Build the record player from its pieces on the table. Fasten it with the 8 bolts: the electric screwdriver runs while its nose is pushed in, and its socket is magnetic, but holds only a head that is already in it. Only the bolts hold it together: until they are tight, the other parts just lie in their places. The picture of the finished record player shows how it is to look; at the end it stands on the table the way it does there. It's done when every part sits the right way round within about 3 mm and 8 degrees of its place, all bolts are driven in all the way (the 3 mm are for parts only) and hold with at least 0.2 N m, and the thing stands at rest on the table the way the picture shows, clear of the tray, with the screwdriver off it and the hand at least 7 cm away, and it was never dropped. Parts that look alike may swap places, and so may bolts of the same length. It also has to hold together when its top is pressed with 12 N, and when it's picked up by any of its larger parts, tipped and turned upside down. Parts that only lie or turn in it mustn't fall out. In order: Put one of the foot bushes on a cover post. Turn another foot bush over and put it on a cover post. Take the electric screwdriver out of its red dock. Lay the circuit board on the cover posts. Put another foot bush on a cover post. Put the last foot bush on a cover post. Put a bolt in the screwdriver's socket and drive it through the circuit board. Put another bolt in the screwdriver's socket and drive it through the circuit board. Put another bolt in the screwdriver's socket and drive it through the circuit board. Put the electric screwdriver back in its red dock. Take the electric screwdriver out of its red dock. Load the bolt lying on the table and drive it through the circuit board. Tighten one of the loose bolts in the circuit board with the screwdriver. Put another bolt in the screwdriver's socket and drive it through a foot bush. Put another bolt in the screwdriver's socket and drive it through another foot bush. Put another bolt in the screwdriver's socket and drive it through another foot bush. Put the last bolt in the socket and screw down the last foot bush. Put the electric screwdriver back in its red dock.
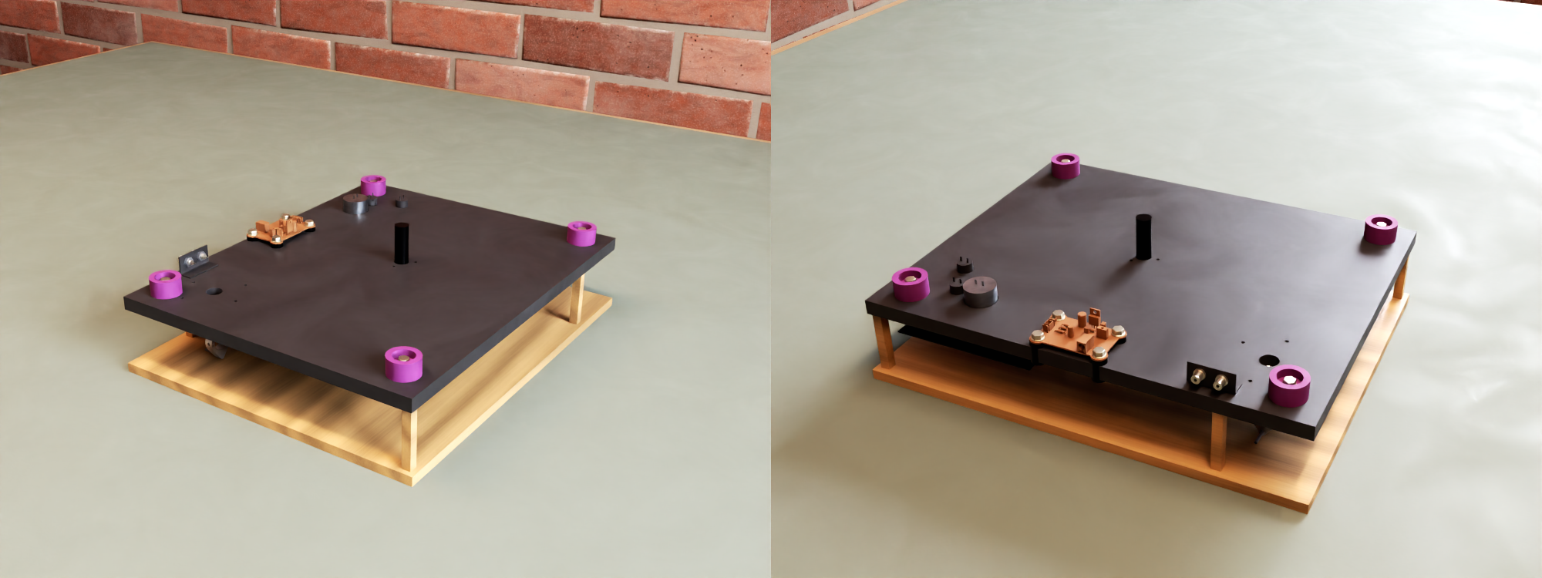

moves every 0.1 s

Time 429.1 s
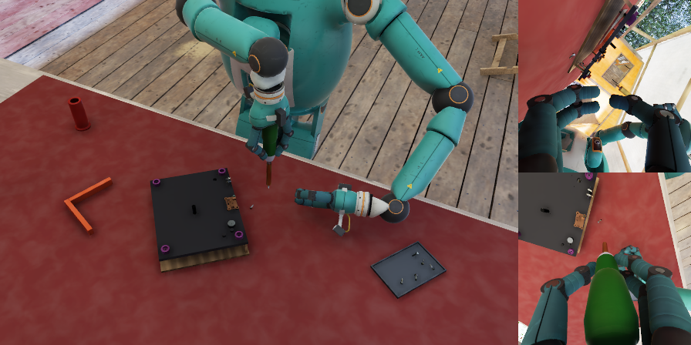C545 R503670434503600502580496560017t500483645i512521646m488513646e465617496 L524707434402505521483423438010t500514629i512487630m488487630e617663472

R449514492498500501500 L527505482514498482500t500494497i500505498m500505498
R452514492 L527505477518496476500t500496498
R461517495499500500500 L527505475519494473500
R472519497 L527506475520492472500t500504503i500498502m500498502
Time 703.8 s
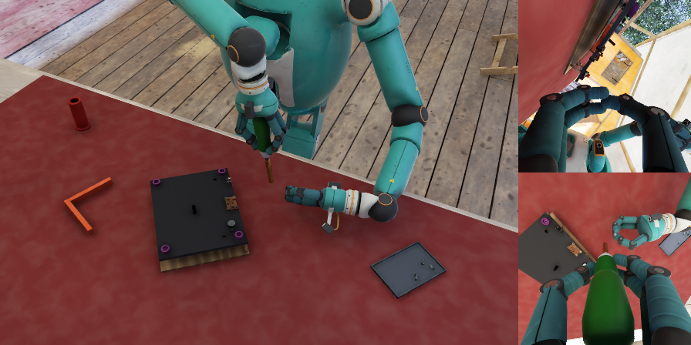C545 R505668437516599494594483470019t500482645i512519646m488516646e452598500 L516707437402500521488419442000t500504628i512497629m488496630e602692492

R519503497497490496500
R507506499498496498500
R501505500
R500502500500500500500
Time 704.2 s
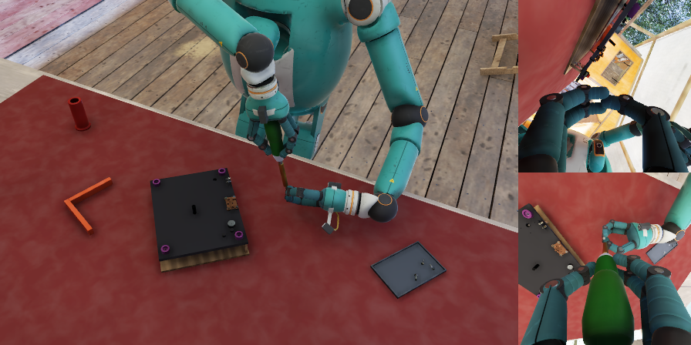C545 R510670436520598492596479480019t500482645i512519646m488516646e453601499 L516707437402500521488419442000t500504628i512497629m488496630e602692492

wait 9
Ri500480492
hold
hold
Rm500484494
hold
hold
hold
hold
hold
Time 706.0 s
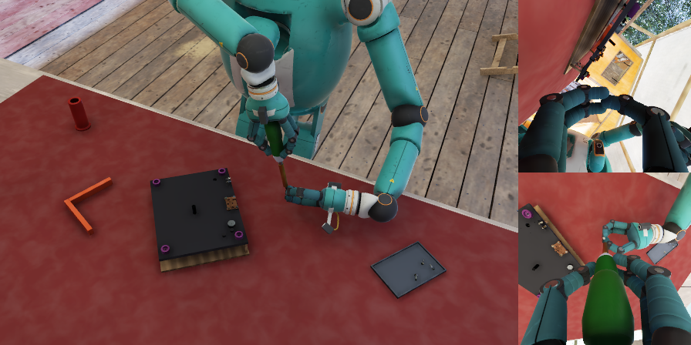C545 R510671436520598493596479480019t500482645i512519646m488516646e453601499 L516707437402500521488419442000t500504628i512497629m488496630e602692492

R500501502e500496500
R500504504
R500506506
R500506507
